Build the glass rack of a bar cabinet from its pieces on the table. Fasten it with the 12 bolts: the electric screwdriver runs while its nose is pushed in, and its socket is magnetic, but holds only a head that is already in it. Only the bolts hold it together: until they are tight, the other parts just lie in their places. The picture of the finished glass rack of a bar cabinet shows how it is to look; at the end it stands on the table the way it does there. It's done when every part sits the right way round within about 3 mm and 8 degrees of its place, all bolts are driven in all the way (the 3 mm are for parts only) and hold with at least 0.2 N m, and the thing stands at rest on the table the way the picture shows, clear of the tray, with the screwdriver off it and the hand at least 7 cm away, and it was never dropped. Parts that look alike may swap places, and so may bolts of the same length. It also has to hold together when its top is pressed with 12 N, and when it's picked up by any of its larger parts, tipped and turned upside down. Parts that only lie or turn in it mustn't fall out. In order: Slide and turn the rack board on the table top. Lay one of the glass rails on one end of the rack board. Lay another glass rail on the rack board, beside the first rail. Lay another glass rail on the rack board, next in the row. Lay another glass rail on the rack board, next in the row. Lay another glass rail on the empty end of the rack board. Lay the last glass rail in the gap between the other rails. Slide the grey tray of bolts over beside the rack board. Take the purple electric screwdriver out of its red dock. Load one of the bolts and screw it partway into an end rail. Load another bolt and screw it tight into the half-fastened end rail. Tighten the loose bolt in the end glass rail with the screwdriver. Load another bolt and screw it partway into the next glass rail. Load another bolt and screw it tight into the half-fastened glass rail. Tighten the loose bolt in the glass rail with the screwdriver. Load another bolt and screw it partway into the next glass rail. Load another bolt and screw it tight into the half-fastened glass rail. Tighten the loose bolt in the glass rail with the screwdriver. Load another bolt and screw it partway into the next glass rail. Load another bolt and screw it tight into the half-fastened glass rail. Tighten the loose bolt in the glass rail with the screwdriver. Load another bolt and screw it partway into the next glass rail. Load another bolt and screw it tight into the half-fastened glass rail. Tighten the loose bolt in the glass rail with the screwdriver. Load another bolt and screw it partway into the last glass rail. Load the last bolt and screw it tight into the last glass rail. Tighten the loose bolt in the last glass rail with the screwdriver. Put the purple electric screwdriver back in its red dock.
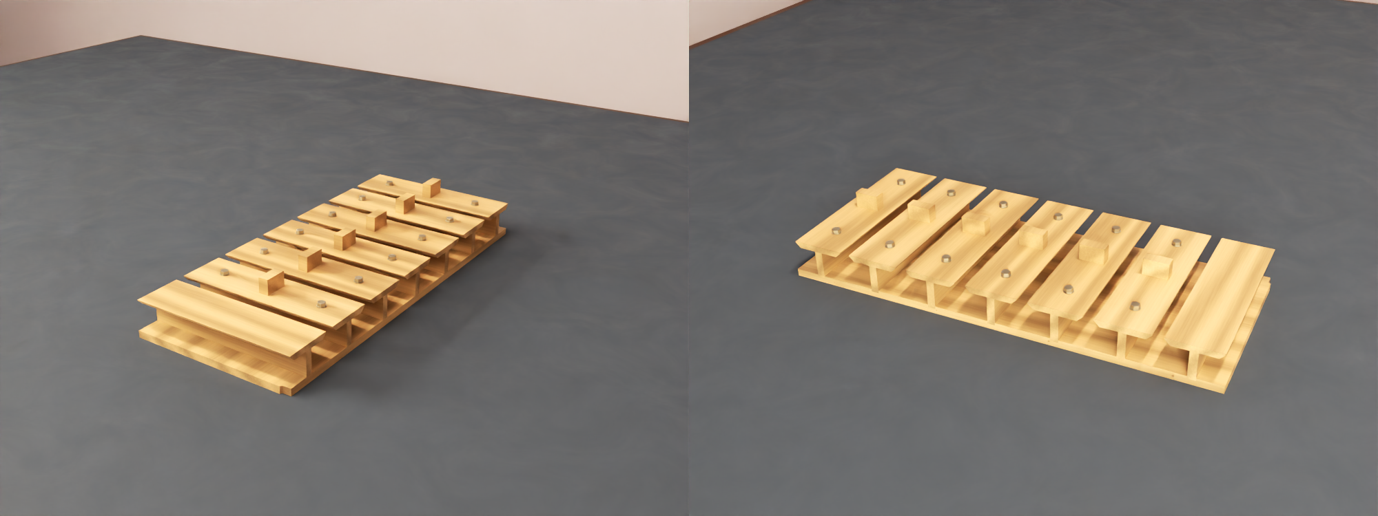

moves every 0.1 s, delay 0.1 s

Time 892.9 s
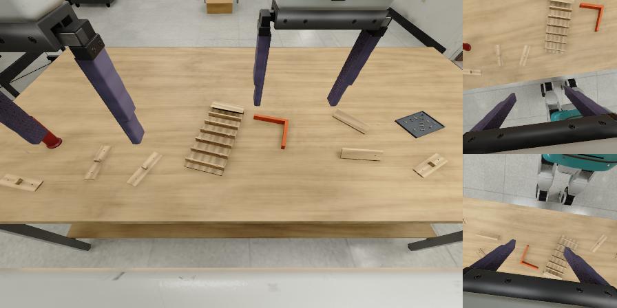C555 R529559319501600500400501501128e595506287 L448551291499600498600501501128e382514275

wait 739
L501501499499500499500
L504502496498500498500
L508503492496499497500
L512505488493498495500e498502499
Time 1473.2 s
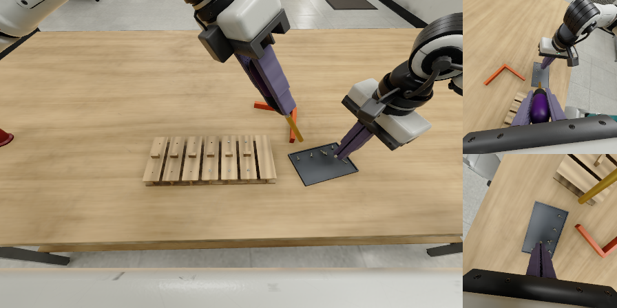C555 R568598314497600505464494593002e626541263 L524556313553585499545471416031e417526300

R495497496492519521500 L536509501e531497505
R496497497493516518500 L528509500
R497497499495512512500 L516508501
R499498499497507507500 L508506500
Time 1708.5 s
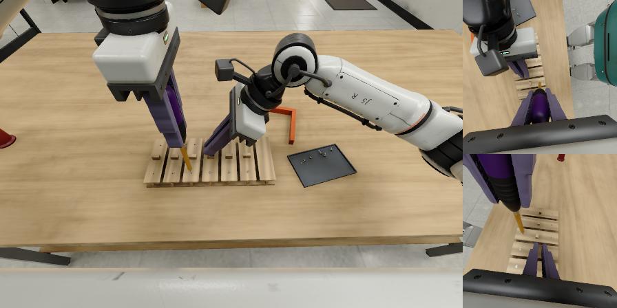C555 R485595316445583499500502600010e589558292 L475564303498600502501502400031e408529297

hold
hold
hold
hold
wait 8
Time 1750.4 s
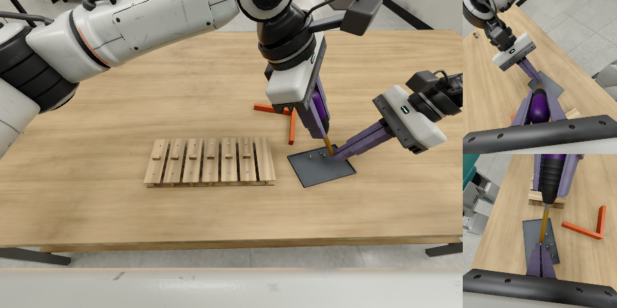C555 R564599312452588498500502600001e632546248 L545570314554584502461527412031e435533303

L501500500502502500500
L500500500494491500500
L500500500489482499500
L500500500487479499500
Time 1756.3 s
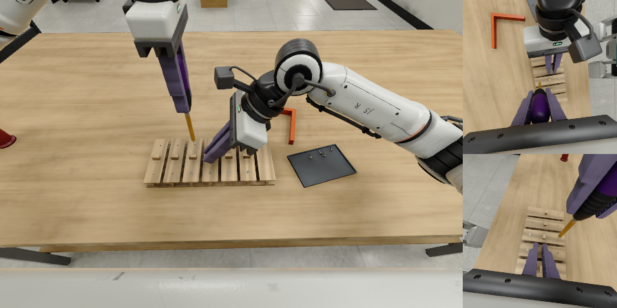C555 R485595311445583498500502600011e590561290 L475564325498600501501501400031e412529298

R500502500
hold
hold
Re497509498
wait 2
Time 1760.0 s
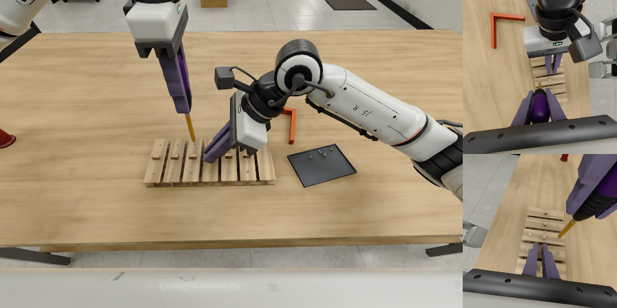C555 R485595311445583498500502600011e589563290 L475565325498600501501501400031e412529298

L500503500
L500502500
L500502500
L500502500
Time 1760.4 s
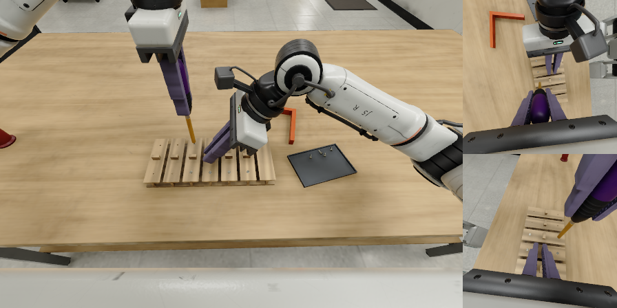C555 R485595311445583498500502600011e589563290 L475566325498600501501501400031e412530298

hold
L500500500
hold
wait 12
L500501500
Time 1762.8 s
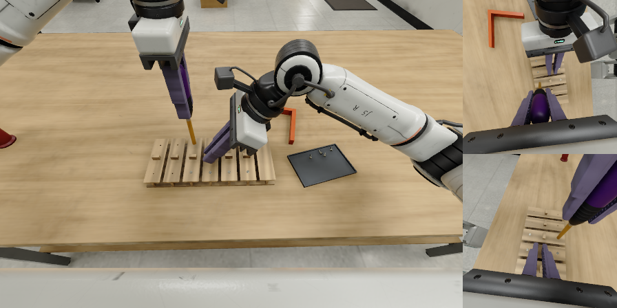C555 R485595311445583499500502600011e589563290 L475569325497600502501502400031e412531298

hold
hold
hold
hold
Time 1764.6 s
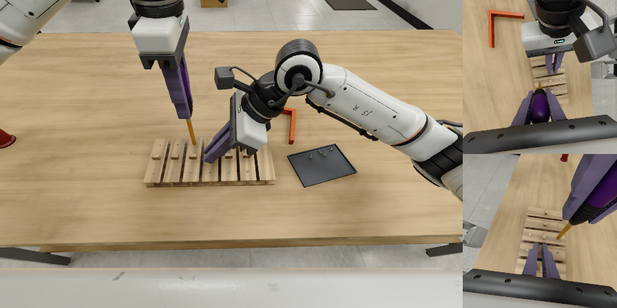C555 R485595311445583499500502600011e589563290 L475568325498600502501502400031e412531298

hold
hold
hold
hold
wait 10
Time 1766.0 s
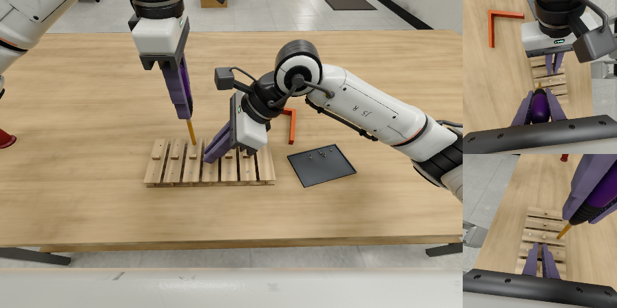C555 R485595311445583499500502600011e589563290 L475569325498600502501502400031e412533298

hold
L500502500
L500504500
L500505500
L500505501
hold
L500504500
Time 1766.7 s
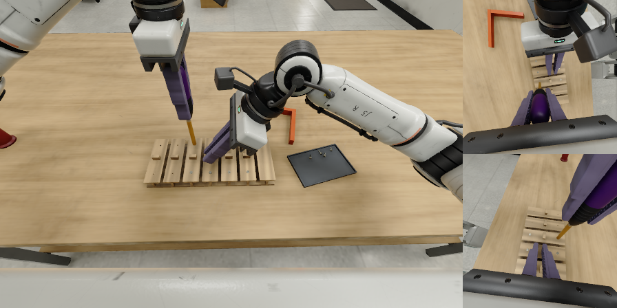C555 R485595311445583499500502600011e589563290 L475569325498600501501501400031e412533299

L500504500
hold
hold
hold
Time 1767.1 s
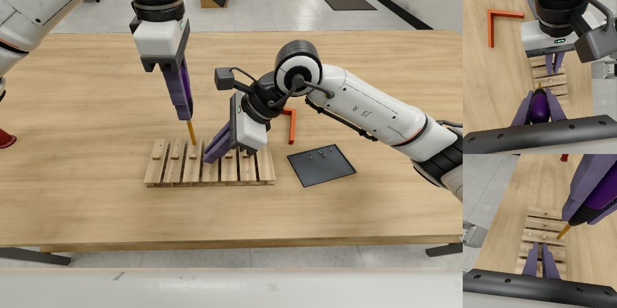C555 R485595311445583499500502600011e589563290 L475569325497600502501502400031e412533299

hold
L500504500
hold
hold
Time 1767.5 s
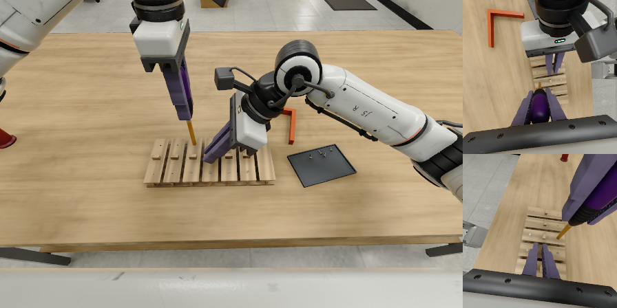C555 R485595311445583499500502600011e589563290 L475570325497600502501502400031e412533299

hold
hold
hold
L500504500
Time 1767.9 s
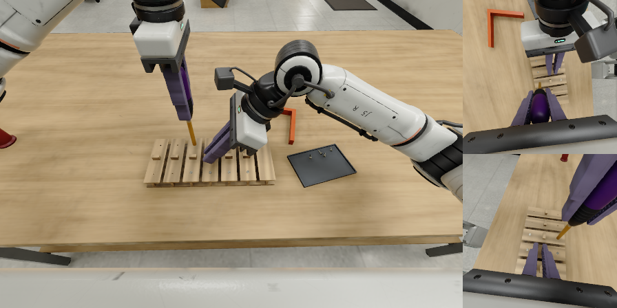C555 R485595311445583499500502600011e589563290 L475570325497600502501502400031e412533299

hold
hold
hold
hold
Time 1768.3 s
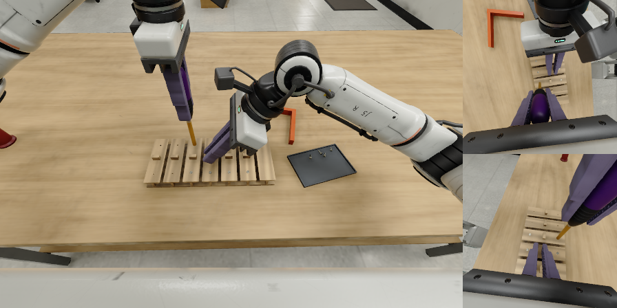C555 R485595311445583499500502600011e589563290 L475570325497600502501502400031e412533299

L500504500
hold
hold
L500504500
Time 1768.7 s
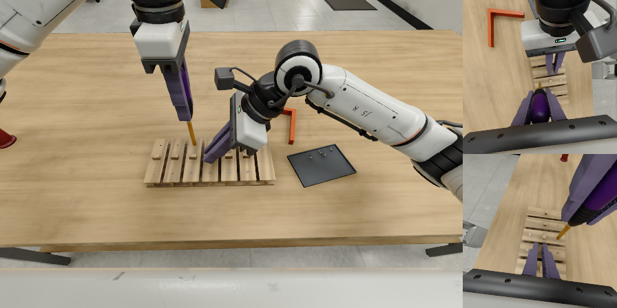C555 R485595311445583499500502600011e589563290 L475570325498600502502502400031e412533298

hold
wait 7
L500502500
L500499500
L500498500
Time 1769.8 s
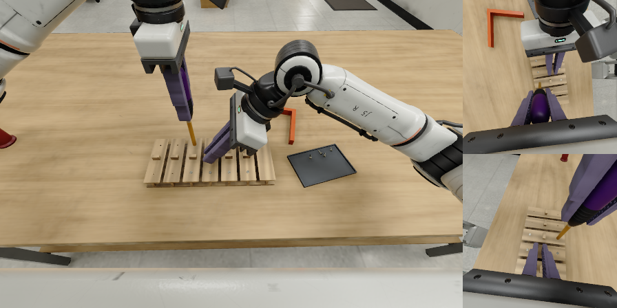C555 R485595311445583499500502600011e589563290 L475570325498600502501502400031e412533298

hold
hold
hold
hold
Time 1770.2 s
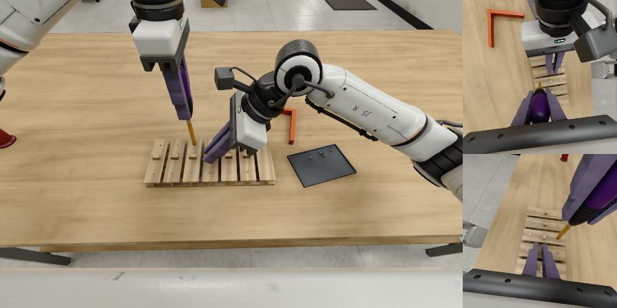C555 R485595311445583499500502600011e589563290 L475569325498600502501502400031e412533298

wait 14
L500499500
L500497500
L500493500
L500486498
L500482494
L500486485
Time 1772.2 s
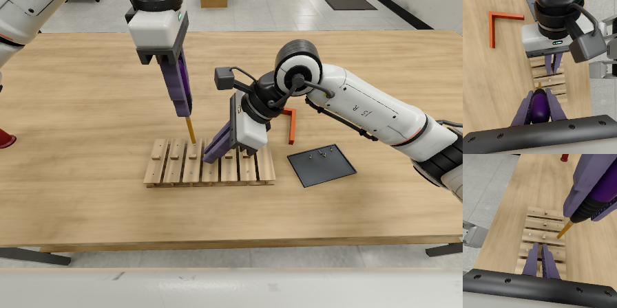C555 R485595311445583498500502600011e589563290 L475565324498600501501501400031e412530298

L500490476
L500494468
L501499466
L500503469
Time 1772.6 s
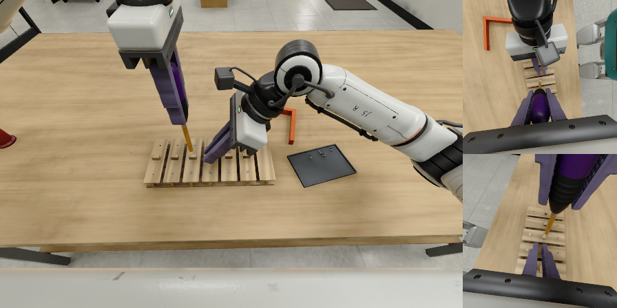C555 R485595311445583498500502600011e589563290 L475562313498600502501502400031e410528297

L500506474
L500509484
L500512493
L500512498
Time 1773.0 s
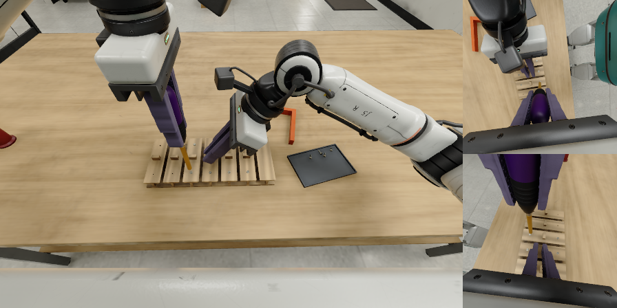C555 R485595311445583498500502600011e589563290 L475565304498600502501502400031e408529297

L500509499
L500506500
hold
L500504501
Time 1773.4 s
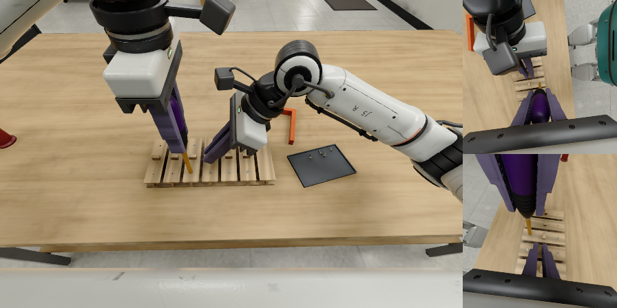C555 R485595311445583499500502600011e589563290 L475569303498600502501502400031e407532297

hold
hold
hold
L500504500
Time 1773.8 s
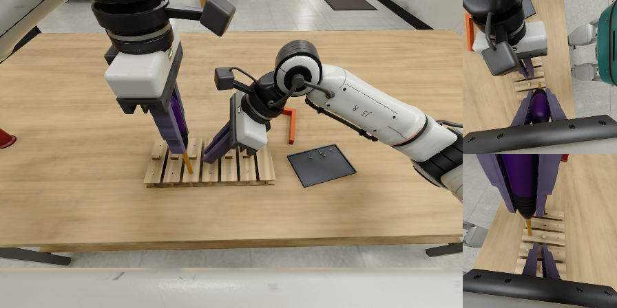C555 R485595311445583499500502600011e589563290 L475569303498600501501501400031e407532297

L500505500
hold
hold
hold
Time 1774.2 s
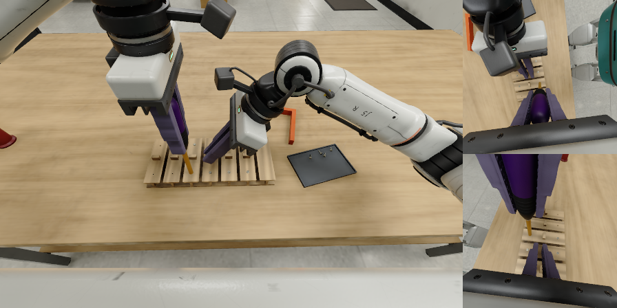C555 R485595311445583499500502600011e589563290 L475569303498600502501502400031e407532297

hold
L500504500
hold
hold
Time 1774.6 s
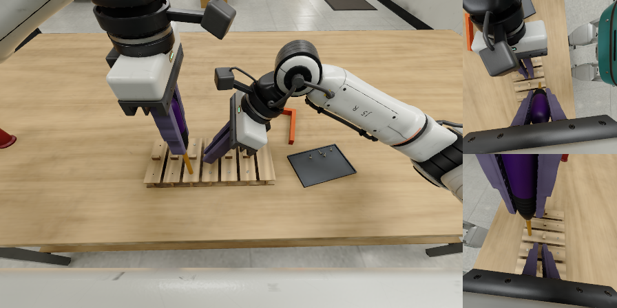C555 R485595311445583499500502600011e589563290 L475569303498600502501502400031e407532297

hold
hold
hold
hold
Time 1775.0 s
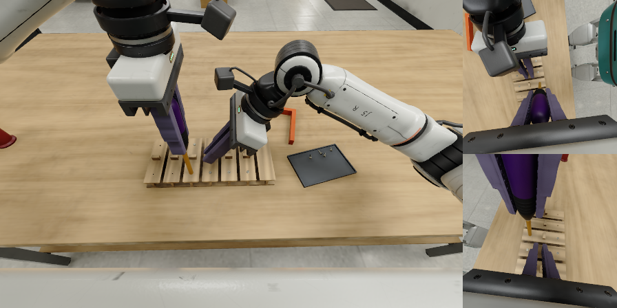C555 R485595311445583499500502600011e589563290 L475570303498600502501502400031e407532297

L500504500
hold
hold
hold
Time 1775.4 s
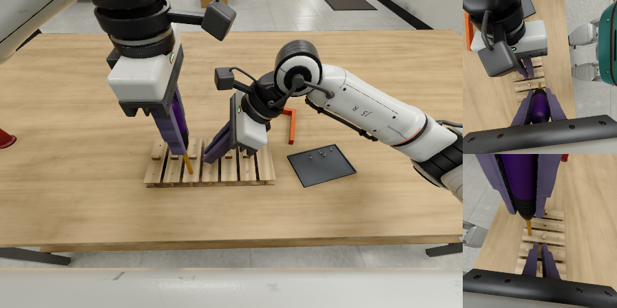C555 R485595311445583499500502600011e589563290 L475570303498600502501502400031e407533297

hold
hold
hold
L500504500
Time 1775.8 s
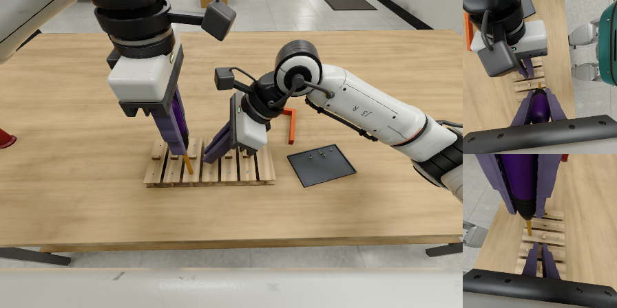C555 R485595311445583499500502600011e589563290 L475570303498600502501502400031e407533297

hold
hold
hold
hold
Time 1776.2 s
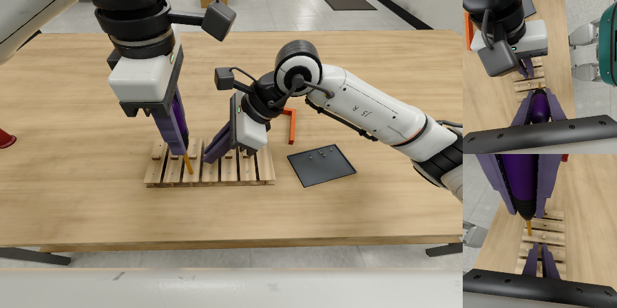C555 R485595311445583499500502600011e589563290 L475570303498600502502502400031e407533297

hold
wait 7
L500503500
L500500500
L500498500
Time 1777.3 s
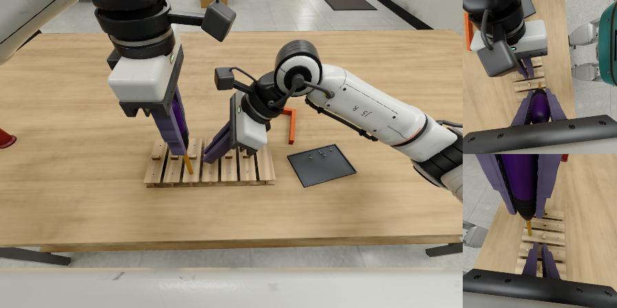C555 R485595311445583499500502600011e589563290 L475570303498600502501502400031e407532297

L500499500
hold
hold
hold
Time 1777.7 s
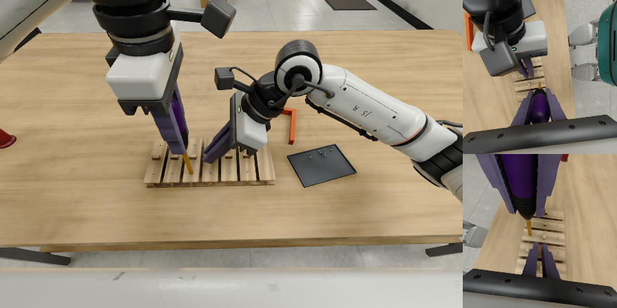C555 R485595311445583498500502600011e589563290 L475569303498600502501502400031e407532296

Le502506501
hold
hold
hold
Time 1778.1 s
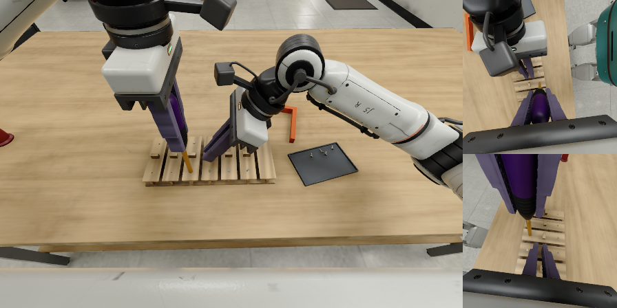C555 R485593311445583498500502600011e589563290 L475567303498600502501502400031e408532297

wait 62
L500498500
L500497500e498492499
L500494500e497487498
L500492500e497486498
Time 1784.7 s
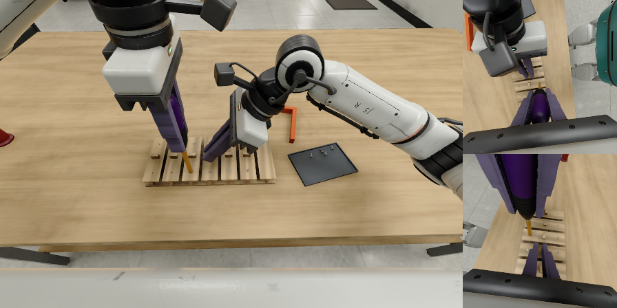C555 R485594311445583498500502600011e589563290 L475568303498600501501501400031e407530296

R500501500 L500493500
R501499500 L500495500e498490498
R503495500501499499500
R508491500502496497500 L500497500
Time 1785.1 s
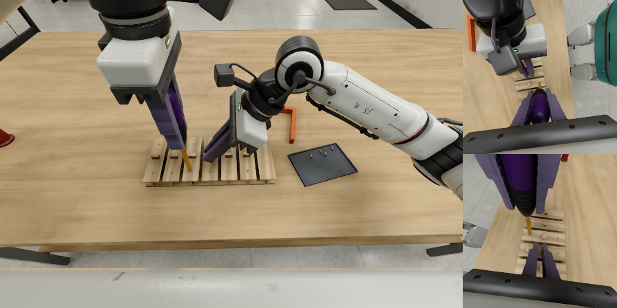C555 R485593311445583498500502600011e589563290 L475565303498600501501501400031e406526296

R517490501504491494500 L500495500e499493499
R529493503507486490500 L501492500500499499500e498488498
R542498505511480486500 L506488502499497496500e497485496
R550502506513476482500 L513486505498493493500e497484495
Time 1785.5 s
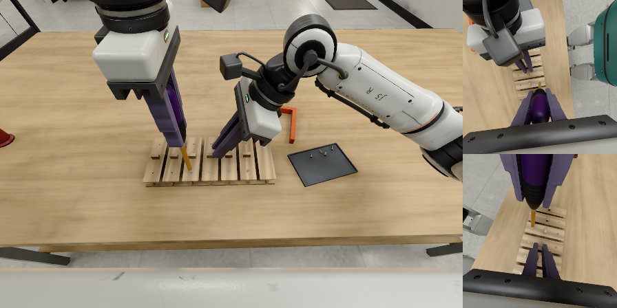C555 R495590312455589498483494598011e592556291 L476563303499600501502501400031e405522295

R554504506514474480500 L523486508496488487500e495485494
R555503506514473480500 L531488510495484482500e493493495
R556504507514472480500 L537492512494480478500
R555504509514472480503 L540495514494478477500
